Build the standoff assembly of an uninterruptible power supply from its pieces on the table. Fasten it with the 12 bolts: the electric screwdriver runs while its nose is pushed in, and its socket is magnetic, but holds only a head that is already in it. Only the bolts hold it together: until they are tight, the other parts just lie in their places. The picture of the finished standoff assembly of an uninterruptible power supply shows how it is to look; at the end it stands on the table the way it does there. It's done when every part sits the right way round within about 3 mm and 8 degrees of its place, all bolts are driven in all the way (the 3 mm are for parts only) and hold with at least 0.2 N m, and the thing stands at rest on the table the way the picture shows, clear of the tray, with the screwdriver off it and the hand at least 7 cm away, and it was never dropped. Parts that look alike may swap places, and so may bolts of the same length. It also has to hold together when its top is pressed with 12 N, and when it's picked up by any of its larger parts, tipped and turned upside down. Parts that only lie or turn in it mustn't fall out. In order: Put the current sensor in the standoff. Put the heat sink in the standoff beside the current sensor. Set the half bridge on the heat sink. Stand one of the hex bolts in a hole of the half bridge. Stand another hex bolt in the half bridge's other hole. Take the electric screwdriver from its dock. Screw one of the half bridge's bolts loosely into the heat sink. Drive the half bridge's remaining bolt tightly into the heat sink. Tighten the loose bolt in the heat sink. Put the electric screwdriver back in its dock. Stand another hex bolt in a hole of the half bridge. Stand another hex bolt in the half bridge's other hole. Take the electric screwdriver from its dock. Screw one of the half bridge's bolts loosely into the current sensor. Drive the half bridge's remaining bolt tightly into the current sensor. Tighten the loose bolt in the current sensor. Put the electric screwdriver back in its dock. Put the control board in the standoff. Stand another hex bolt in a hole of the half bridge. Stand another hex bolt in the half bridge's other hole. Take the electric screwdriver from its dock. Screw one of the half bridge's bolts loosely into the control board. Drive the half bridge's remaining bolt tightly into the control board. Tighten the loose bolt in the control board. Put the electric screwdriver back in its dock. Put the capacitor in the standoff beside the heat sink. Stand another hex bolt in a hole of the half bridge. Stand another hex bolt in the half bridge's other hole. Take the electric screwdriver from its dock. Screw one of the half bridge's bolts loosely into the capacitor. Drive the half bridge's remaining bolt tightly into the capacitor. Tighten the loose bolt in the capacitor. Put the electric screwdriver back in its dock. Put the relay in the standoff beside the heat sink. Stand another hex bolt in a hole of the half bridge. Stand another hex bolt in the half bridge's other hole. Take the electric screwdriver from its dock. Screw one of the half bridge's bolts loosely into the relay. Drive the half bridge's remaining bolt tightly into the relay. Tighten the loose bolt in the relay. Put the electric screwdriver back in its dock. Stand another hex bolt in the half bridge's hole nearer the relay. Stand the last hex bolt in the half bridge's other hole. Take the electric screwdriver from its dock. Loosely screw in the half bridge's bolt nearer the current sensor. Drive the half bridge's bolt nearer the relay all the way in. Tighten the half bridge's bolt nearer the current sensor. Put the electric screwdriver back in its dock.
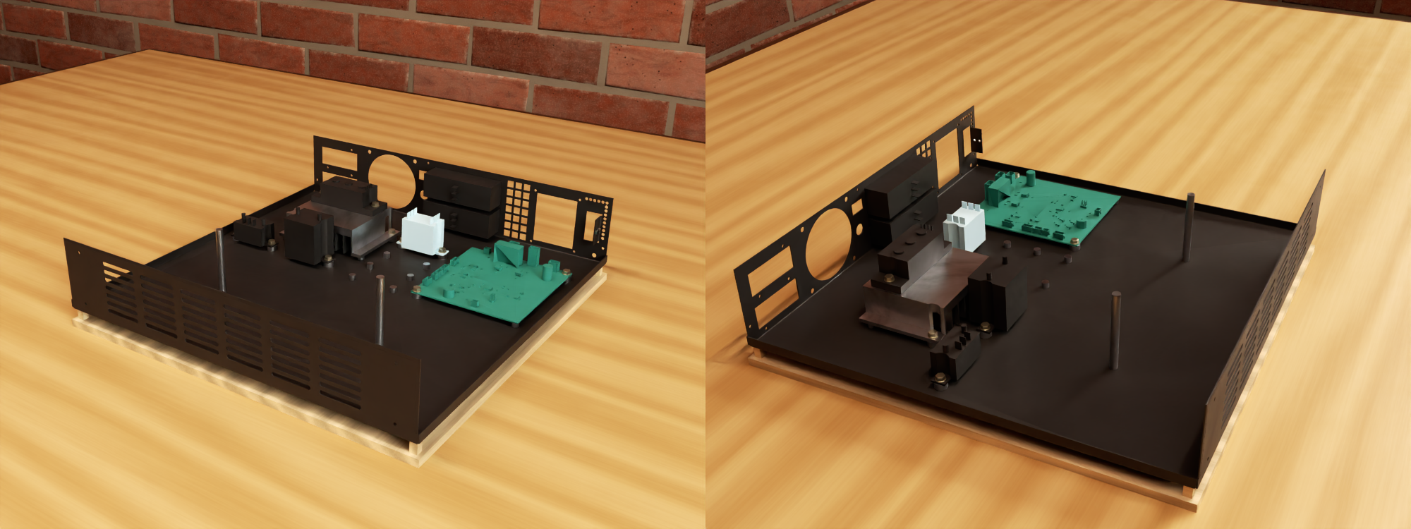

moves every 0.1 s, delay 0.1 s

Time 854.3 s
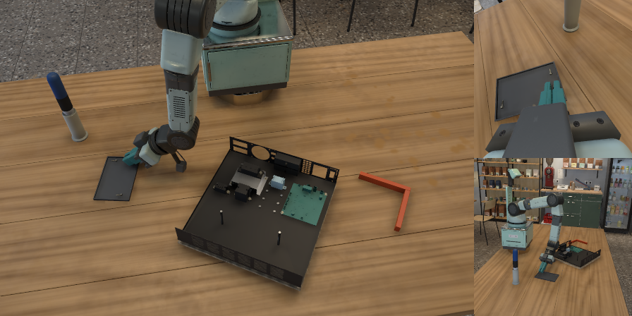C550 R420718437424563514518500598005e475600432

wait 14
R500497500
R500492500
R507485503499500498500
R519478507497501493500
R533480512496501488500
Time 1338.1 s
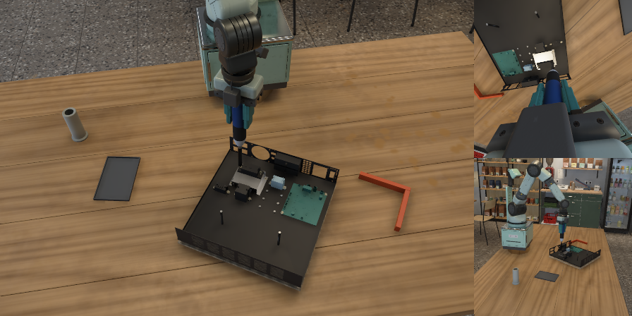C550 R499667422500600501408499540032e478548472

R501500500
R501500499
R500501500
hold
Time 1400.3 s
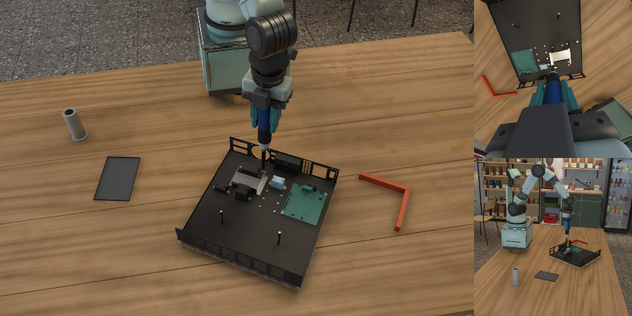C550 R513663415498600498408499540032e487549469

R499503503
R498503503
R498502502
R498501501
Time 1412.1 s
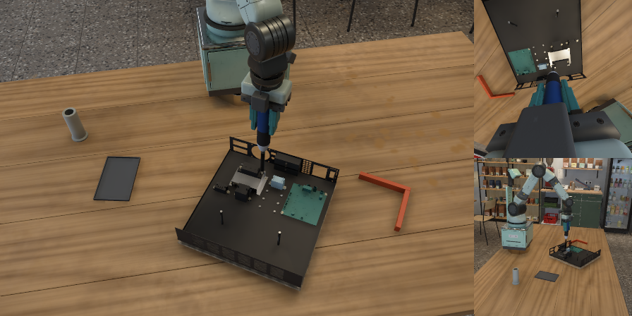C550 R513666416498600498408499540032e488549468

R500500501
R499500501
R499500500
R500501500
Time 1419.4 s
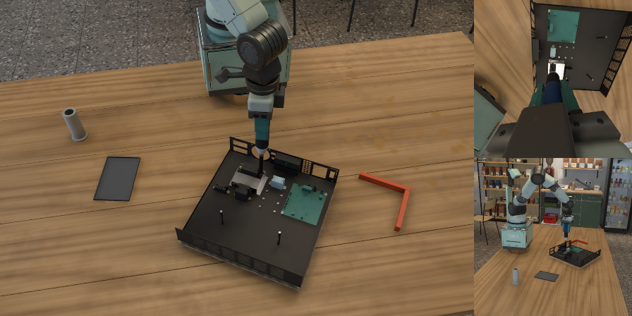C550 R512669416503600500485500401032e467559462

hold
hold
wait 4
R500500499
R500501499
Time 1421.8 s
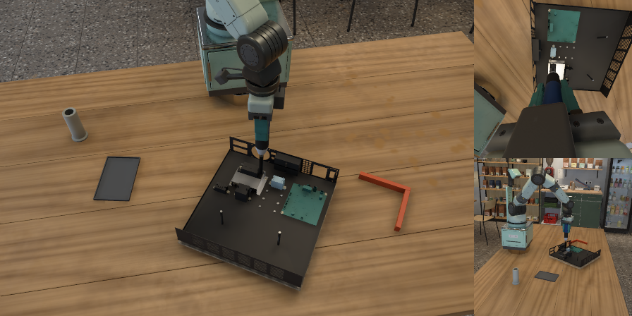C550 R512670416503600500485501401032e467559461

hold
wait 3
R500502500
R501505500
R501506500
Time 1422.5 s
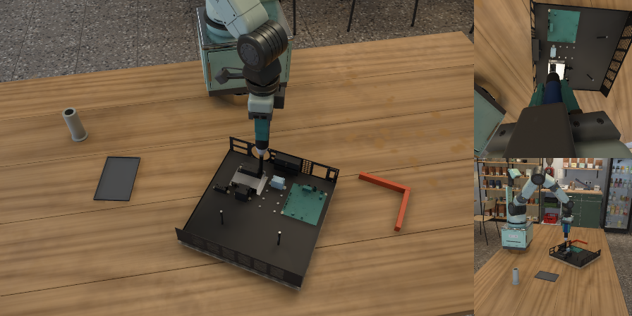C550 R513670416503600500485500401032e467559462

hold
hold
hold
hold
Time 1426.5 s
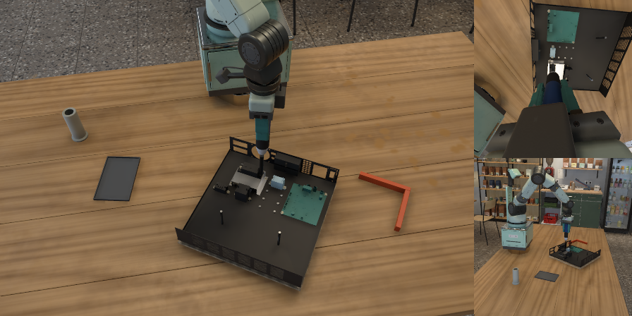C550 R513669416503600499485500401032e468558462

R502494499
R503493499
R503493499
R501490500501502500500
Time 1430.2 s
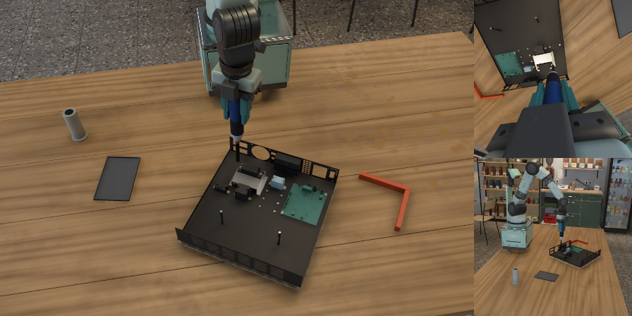C550 R498664422498600497408499540032e481545476

R502503501
R503503500
R503504500
R502503500
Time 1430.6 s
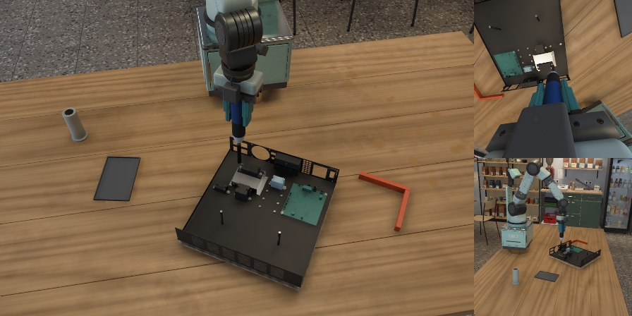C550 R499666422498600497408499540032e481546475

R502503500
R501502500
R500501500
R500500500
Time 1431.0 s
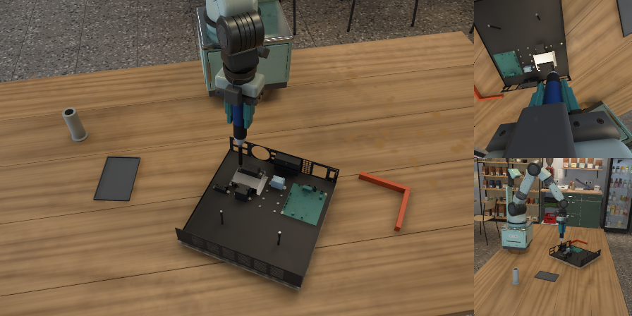C550 R499667422498600497408499540032e482547474

R501500500
R501501500
R501501500
R500501500
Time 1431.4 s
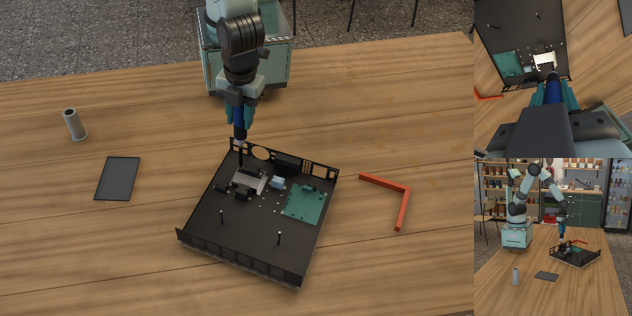C550 R500668422498600498408499540032e482547473

R500501500
R501501499
R502500499
hold
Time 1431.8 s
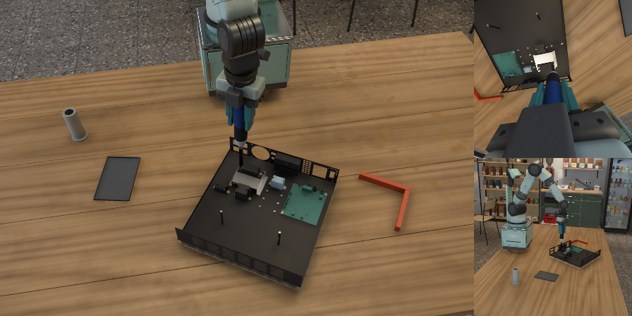C550 R500669422498600498408499540032e482547472

R501498501
R500498502
R499499502
R498499500
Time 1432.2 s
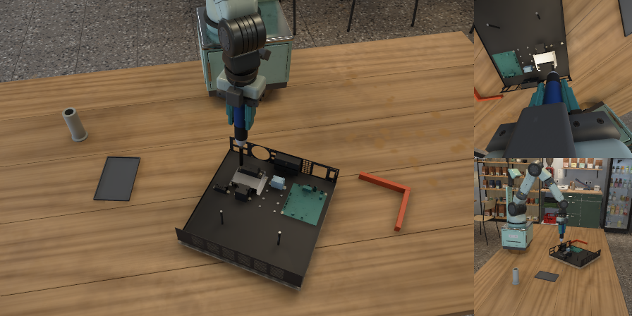C550 R500669422498600497408499540032e482547473

R497499499
R499499498
R500499498
R501499498
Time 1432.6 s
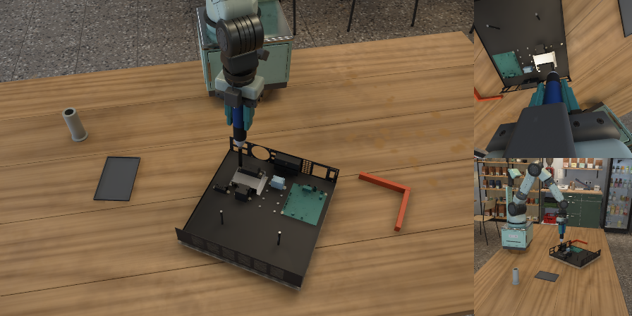C550 R499669422498600497408499540032e482547473

R502499499
R502499500
R500499501
R500500501
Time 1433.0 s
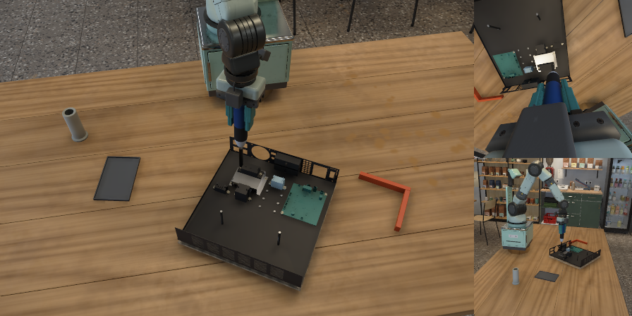C550 R500669422498600498408499540032e482547472

R500501501
R500503501
R500504501
R500503500
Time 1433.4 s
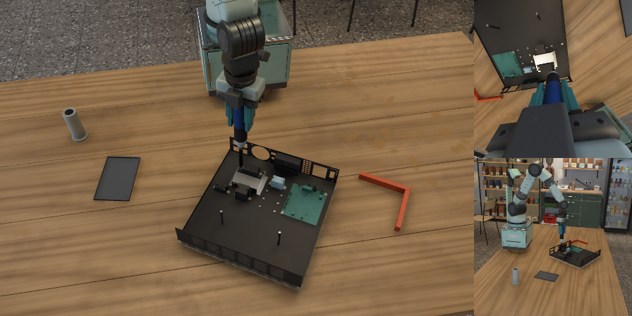C550 R500670422498600497408499540032e482548472

R500503500
hold
hold
hold
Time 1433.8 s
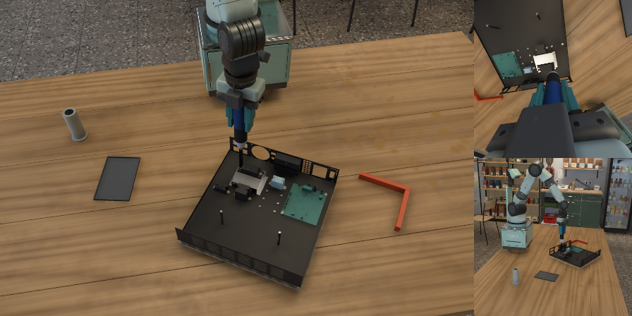C550 R500670422498600497408499540032e482548471

hold
R500503502
hold
R500503501
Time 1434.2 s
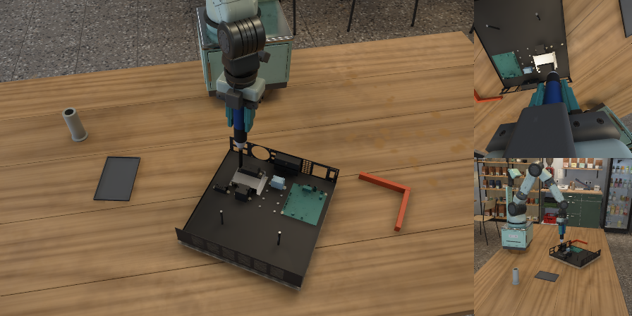C550 R500670422498600497408499540032e482548472

hold
hold
hold
hold
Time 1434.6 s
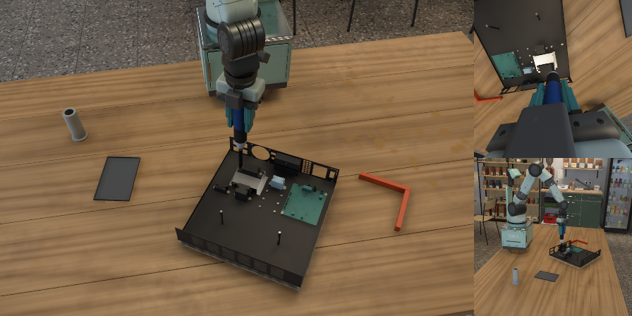C550 R500670422498600497408499540032e482548471

hold
hold
R500503501
hold
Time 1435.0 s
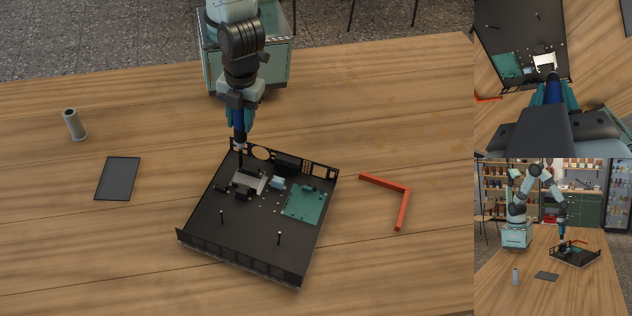C550 R500670422498600497408499540032e482548471

hold
hold
hold
hold
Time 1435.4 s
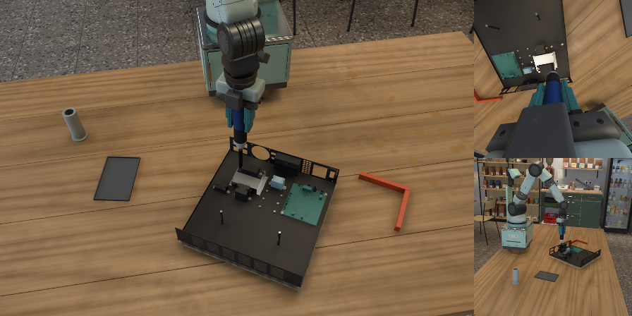C550 R500670422498600497408499540032e482548471

hold
hold
hold
hold
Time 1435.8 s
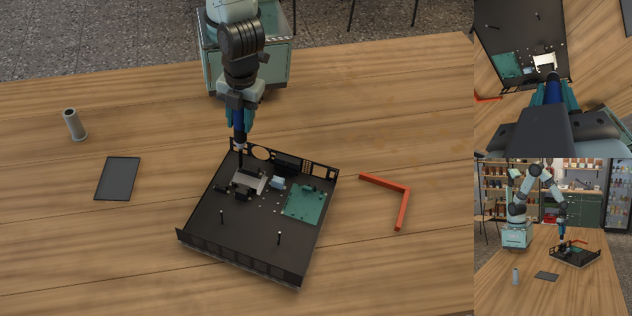C550 R500670422498600497408499540032e482548471

hold
hold
hold
hold
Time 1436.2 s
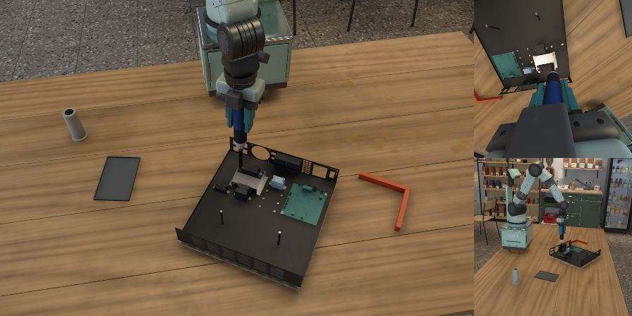C550 R500670422498600497408499540032e482548471

hold
R500503501
hold
hold
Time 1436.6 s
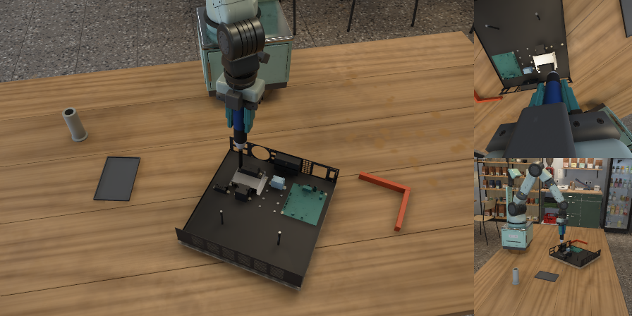C550 R499671422498600497408499540032e482548471

hold
hold
hold
hold
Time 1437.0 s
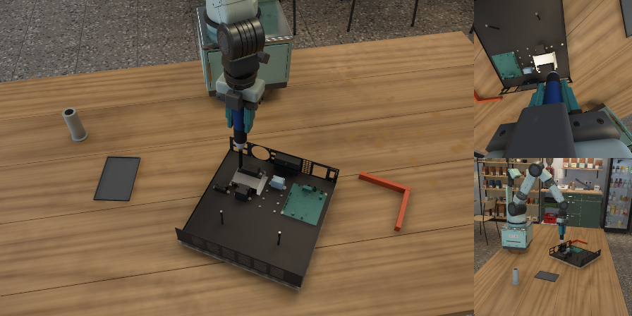C550 R499671422498600497408499540032e482548471

hold
hold
hold
hold
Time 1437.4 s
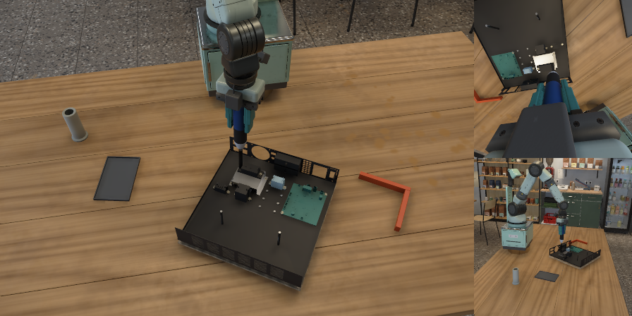C550 R499671422498600497408499540032e482548471

hold
hold
hold
hold
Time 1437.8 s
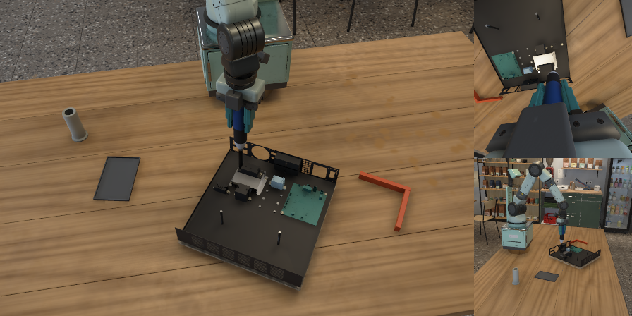C550 R499671422498600497408499540032e482548471

hold
hold
hold
hold
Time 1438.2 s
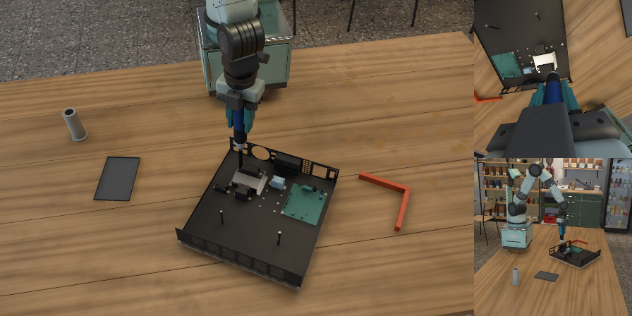C550 R499671422498600497408499540032e482548471

hold
R500501501
R501500501
R501498501
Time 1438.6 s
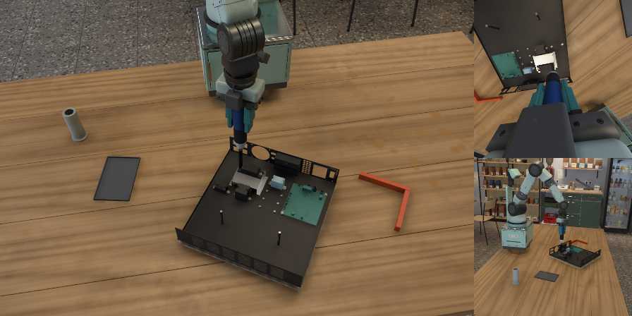C550 R499670422498600497408499540032e482548471

R500497501
R500494501
R501492501
R500492500
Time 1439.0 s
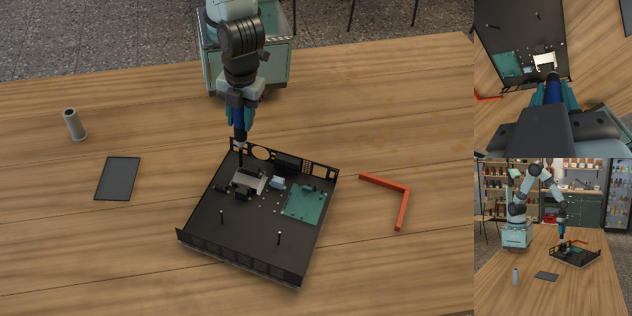C550 R500669422498600497408499540032e482547472

R499493500
R498494500
R497493501
R495491500
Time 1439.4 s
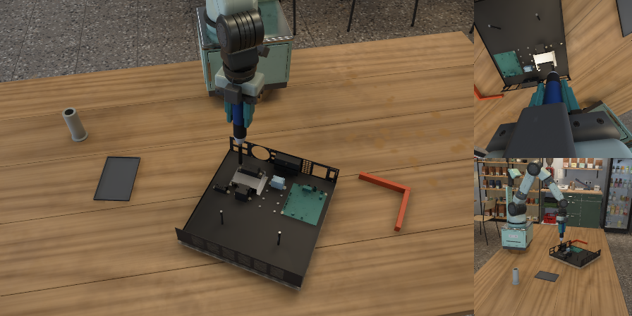C550 R499666422498600497408499540032e482546474

R494490499
R496494499
hold
R500499500
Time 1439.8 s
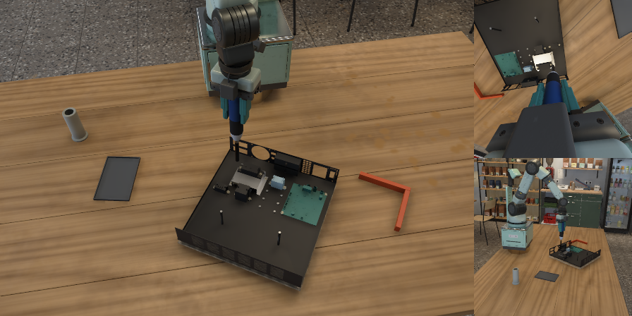C550 R497664422498600498408499540032e481545477

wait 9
R501500500
R502502500
R502503500
R502503500
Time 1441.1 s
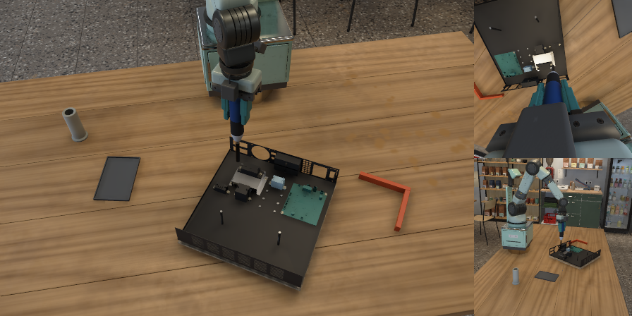C550 R498664422498600498408499540032e482545476

R503503500
R503503500
R502503500
R501503500
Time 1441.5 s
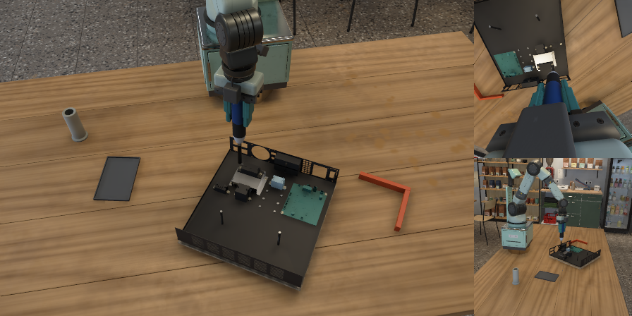C550 R499666422498600497408499540032e482546475

R501502499
R501501499
R501501500
R501501500
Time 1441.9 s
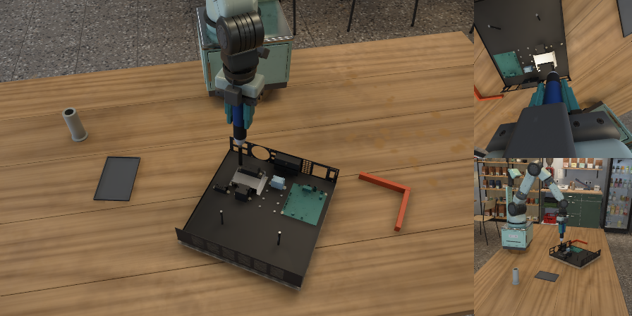C550 R499667422498600498408499540032e482547473

hold
R500500499
R500501499
R500501500
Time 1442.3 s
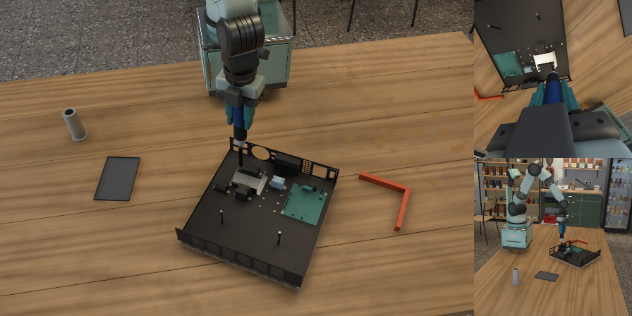C550 R499668422498600498408499540032e482547473

R501501500
R502500500
hold
R501499501
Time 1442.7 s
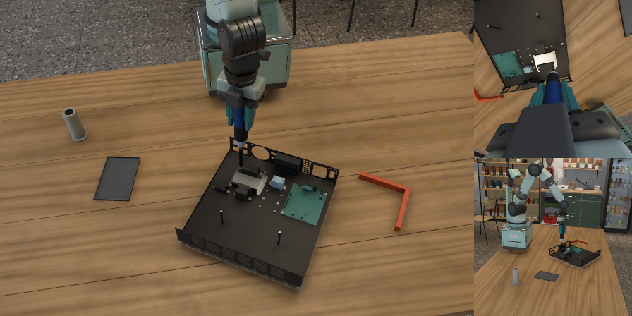C550 R500669422498600498408499540032e483547472

R500499502
R499499502
R498499500
R498499499
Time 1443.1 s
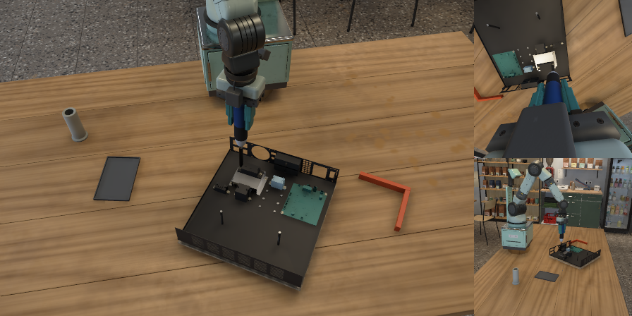C550 R500669422498600497408499540032e483547473

R498499498
R499499498
R501499498
R502499499
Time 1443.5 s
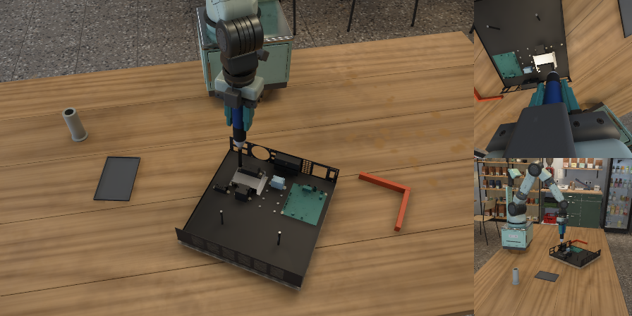C550 R499669422498600498408499540032e482547472

R502499500
R501499501
R500499501
R500501501
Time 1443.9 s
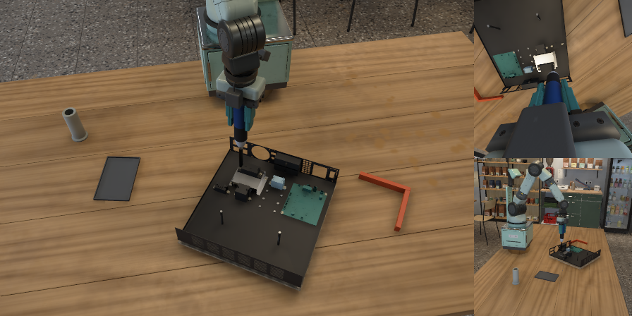C550 R500669422498600498408499540032e483547472

R500502501
R500504500
R500504500
hold
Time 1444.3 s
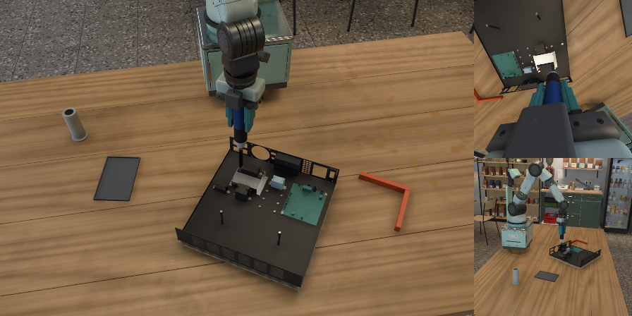C550 R500670422498600498408499540032e482548471

hold
hold
hold
hold
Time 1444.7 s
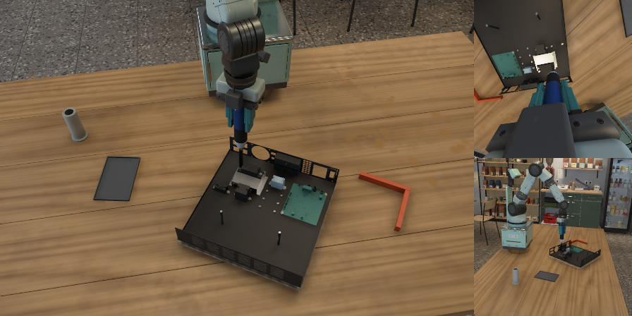C550 R500670422498600498408499540032e483548471

hold
R500503500
hold
hold
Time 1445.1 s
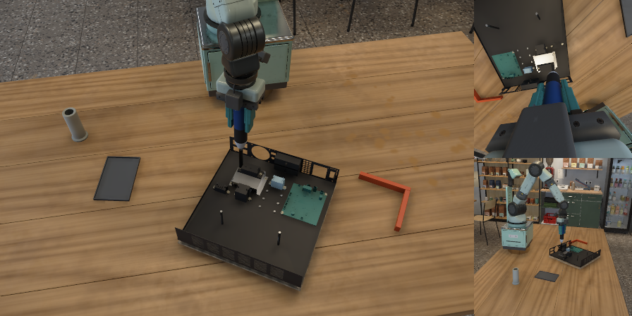C550 R500670422498600498408499540032e483548471

hold
hold
hold
hold
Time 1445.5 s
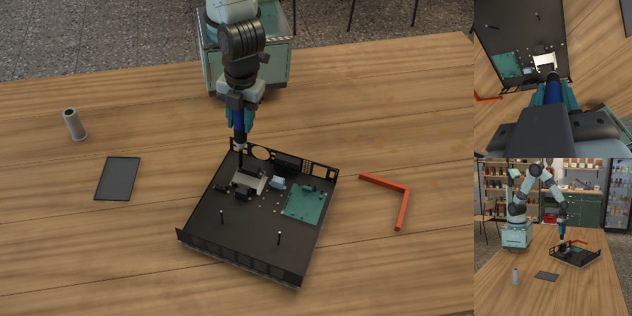C550 R500670422498600497408499540032e483548471

hold
R500502501
hold
hold
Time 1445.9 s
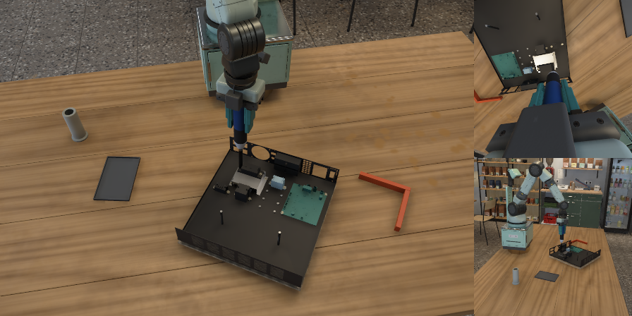C550 R500671422498600497408499540032e483548471

hold
R500502500
hold
hold
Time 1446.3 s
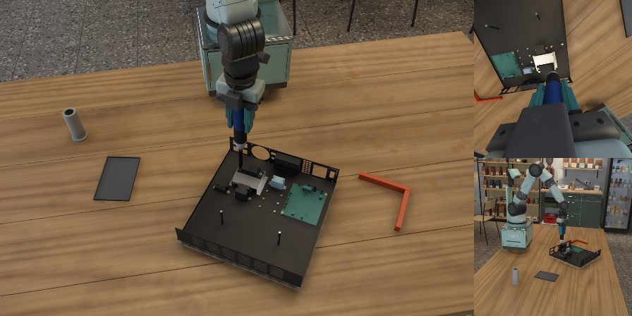C550 R499671422498600497408499540032e483548471

hold
hold
hold
hold
